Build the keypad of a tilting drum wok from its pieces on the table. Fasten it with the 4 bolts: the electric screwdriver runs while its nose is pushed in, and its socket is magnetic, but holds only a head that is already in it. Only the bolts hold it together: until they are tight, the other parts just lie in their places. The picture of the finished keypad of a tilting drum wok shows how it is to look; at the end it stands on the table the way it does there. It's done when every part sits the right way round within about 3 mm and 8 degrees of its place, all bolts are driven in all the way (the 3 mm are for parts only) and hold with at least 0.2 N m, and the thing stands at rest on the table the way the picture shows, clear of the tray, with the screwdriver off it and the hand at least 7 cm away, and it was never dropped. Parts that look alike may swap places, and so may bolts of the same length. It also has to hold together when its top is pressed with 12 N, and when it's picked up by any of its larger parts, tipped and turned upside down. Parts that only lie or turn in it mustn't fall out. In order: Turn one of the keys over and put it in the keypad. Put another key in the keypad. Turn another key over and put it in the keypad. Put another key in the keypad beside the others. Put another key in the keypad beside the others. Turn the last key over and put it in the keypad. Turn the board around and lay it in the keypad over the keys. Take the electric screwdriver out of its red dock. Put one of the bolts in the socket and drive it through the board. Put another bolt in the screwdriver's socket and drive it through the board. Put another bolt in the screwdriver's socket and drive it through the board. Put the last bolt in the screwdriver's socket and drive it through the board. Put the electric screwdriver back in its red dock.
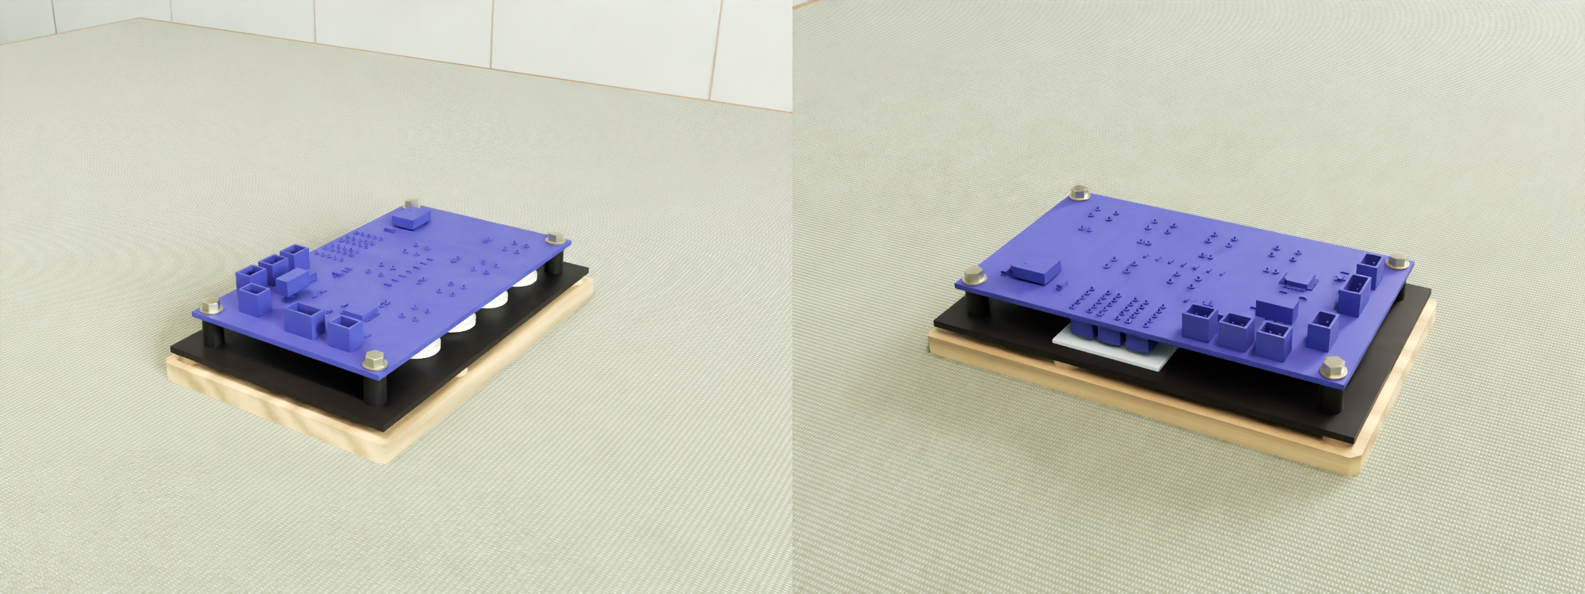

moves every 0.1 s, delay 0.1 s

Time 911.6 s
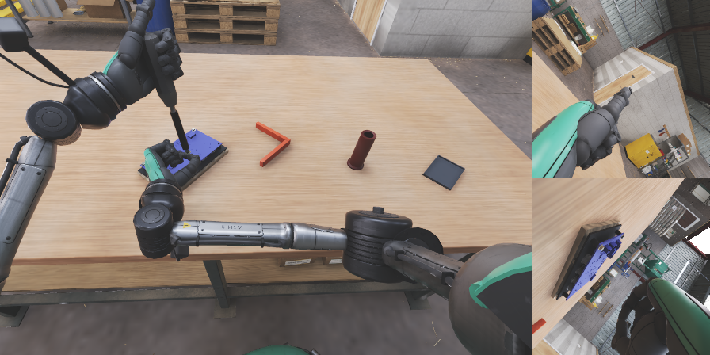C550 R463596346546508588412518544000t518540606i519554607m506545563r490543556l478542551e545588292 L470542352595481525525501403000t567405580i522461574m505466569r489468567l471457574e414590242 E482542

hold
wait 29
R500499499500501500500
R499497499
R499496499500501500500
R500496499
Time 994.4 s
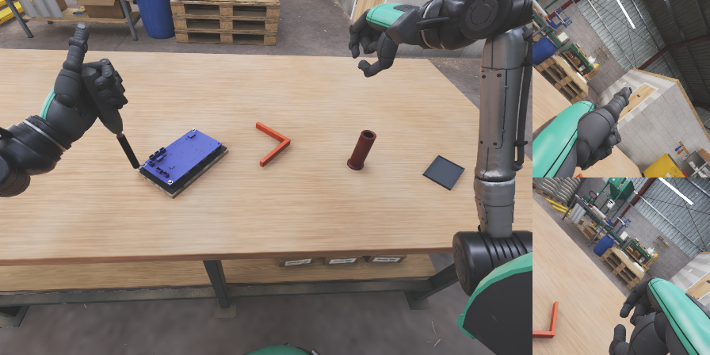C550 R544553366487591539463459584003t517534606i518560608m506543574r490540566l479539560e586585283 L448551342591488539541516410000t567405580i521462573m505467568r489468567l471457574e406592223 E482542

B518525471
B526536459
B532543451
B534546446
B534546446
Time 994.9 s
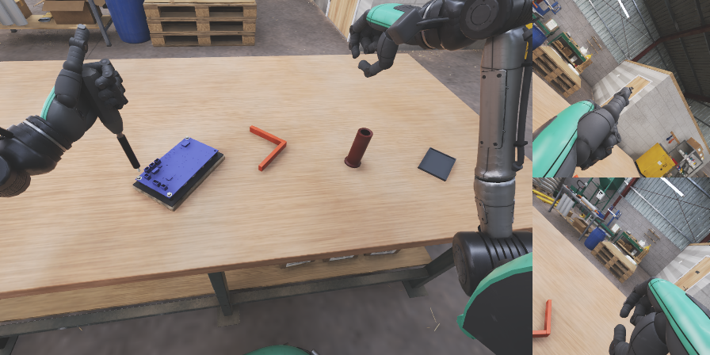C550 R544552367488591539465459584003t517534606i518560608m506543574r490540566l479539560e584584284 L448550346592488537539517409000t567405580i521462573m505467568r489468567l471457574e403591229 E482542

B530541452
B524533462
B515522475
hold
hold
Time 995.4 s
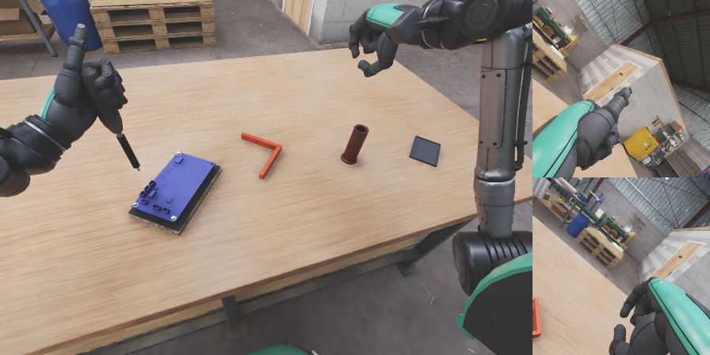C549 R544552366488591538463460584003t517534606i518560608m506543574r490540566l479539560e587584283 L449550344591488539540516410000t567405580i521462573m505467568r489468567l471457574e407591224 E482542

hold
hold
hold
hold
hold
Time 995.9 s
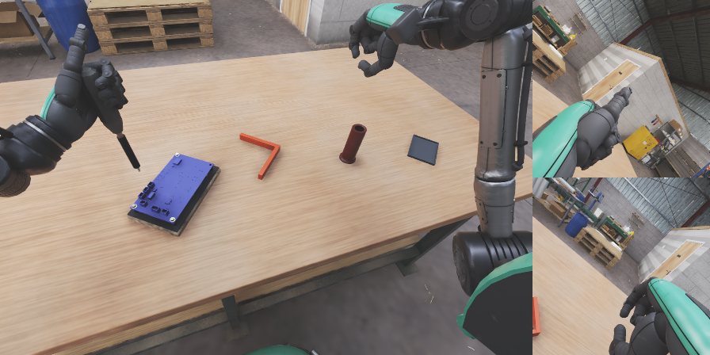C549 R544552367487591539463459584003t517534606i518560608m506543574r490540566l479539560e586584284 L449550343591488539541516410000t567405580i521462573m505467568r489468567l471457574e407591224 E482542

R502499499
hold
hold
hold
hold
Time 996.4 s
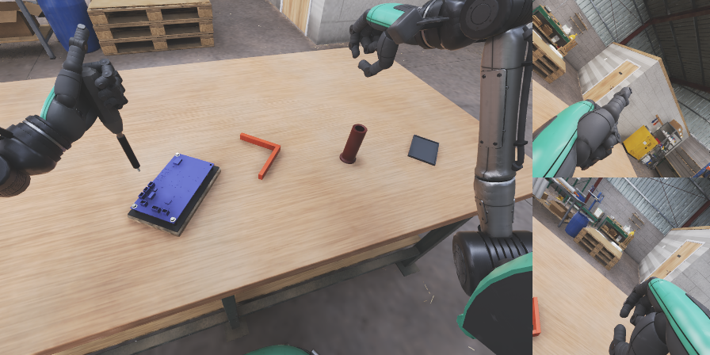C549 R544552366487591539463459584003t517534606i518560608m506543574r490540566l479539560e587584284 L449550343591488539541516410000t567405580i521462573m505467568r489468567l471457574e407591224 E482542

hold
hold
hold
hold
hold
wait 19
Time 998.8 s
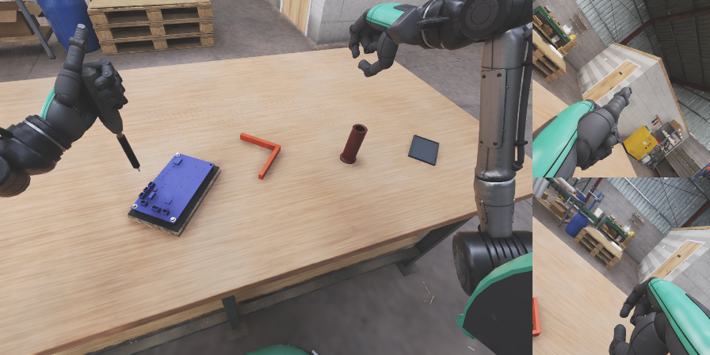C549 R544552366487591539463459584003t517534606i518560608m506543574r490540566l479539560e587584284 L449550343591488539541516410000t567405580i521462573m505467568r489468567l471457574e407591224 E482542

hold
hold
hold
hold
hold
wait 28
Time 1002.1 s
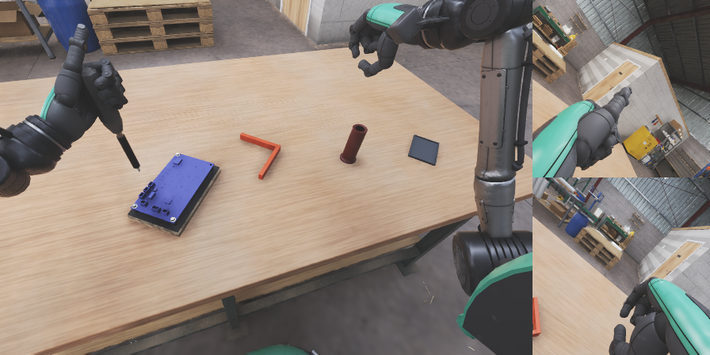C549 R544552366487591539463459584003t517534606i518560608m506543574r490540566l479539560e587584284 L449550343591488539541516410000t567405580i521462573m505467568r489468567l471457574e407591224 E482542

hold
hold
hold
hold
hold
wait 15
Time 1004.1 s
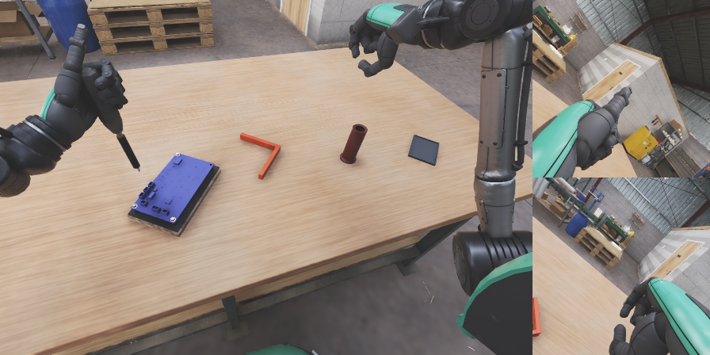C549 R544552366487591539463459584003t517534606i518560608m506543574r490540566l479539560e587584284 L449550343591488539541516410000t567405580i521462573m505467568r489468567l471457574e407591224 E482542

hold
hold
hold
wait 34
R499501500 L502499500
R498503500499500501500i500499500 L504500502500502501500
